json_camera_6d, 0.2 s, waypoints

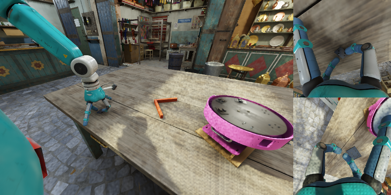R 362 29 24, 0 85 52, 69 -38 62, 8, tips 0 -11 111, 96 0 109, 0 11 111, -96 0 108. L -224 65 474, 1 85 53, 98 11 -18, 24, tips 0 19 111, 96 0 109, 0 -18 111, -95 0 109. Base. Head 38 32. Camera 315, 0 -85 -53
{"right": {"position": [0.362, 0.029, 0.024], "rotation": [-0.726, -0.359, 0.587, 0.688, -0.382, 0.617], "gripper": 0.008, "thumb": [0.000, -0.011, 0.111], "index": [0.096, 0.000, 0.109], "middle": [0.000, 0.011, 0.111], "ring": [-0.096, 0.000, 0.108]}, "left": {"position": [-0.224, 0.065, 0.474], "rotation": [0.211, -0.522, 0.826, 0.977, 0.108, -0.181], "gripper": 0.024, "thumb": [0.000, 0.019, 0.111], "index": [0.096, 0.000, 0.109], "middle": [0.000, -0.018, 0.111], "ring": [-0.095, 0.000, 0.109]}, "base": [0.000, 0.000, 0.000], "head": [0.671, 0.559]}

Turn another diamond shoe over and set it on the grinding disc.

{"right": {"position": [0.362, 0.029, 0.024], "rotation": [-0.726, -0.359, 0.587, 0.688, -0.382, 0.617], "gripper": 0.007, "thumb": [0.000, -0.011, 0.111], "index": [0.097, 0.000, 0.109], "middle": [0.000, 0.011, 0.111], "ring": [-0.096, 0.000, 0.108]}, "left": {"position": [-0.224, 0.066, 0.474], "rotation": [0.210, -0.523, 0.826, 0.978, 0.108, -0.181], "gripper": 0.024, "thumb": [0.000, 0.019, 0.111], "index": [0.096, 0.000, 0.109], "middle": [0.000, -0.019, 0.111], "ring": [-0.096, 0.000, 0.109]}, "base": [0.000, 0.000, 0.000], "head": [0.672, 0.559]}
